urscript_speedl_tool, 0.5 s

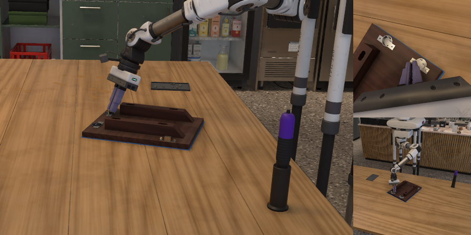R -173 549 1742, -33 92 -23, -57 0 82, 5. Base. Camera 591, 1 31 95, 100 -5 0

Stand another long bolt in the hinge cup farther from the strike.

speedl(in_tool([-0.006, 0.006, -0.002, 0.00, 0.00, 0.00]), a=5)
rq_move(254)
set_base([0.000, 0.000, 0.000])
